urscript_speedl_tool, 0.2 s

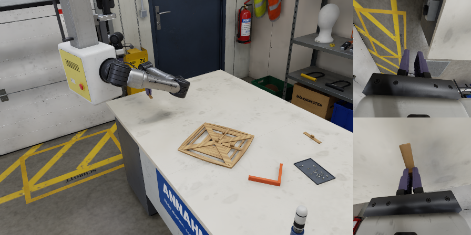R -238 828 1756, 0 100 0, -93 0 -36, 7. L -441 687 1982, 0 100 0, 38 0 -93, 16. Base. Camera 896, -3 51 86, 100 6 0

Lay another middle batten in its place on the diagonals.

speedl(in_tool([0.001, 0.000, -0.011, 0.00, 0.00, 0.00]), a=5) # right
rq_move(255) # right
speedl(in_tool([0.000, 0.000, 0.000, 0.00, 0.00, 0.00]), a=5) # left
rq_move(212) # left
set_base([0.000, 0.000, 0.00])
